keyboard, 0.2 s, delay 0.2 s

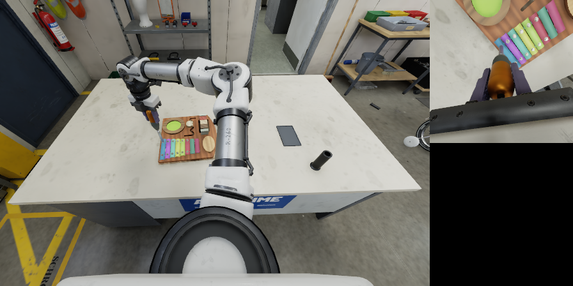R -273 483 512, 1 100 0, 94 -1 -34, 34. Base. Head 0 52. Camera 683, 0 79 62, 100 0 0

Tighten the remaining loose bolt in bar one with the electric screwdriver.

> f2 x34
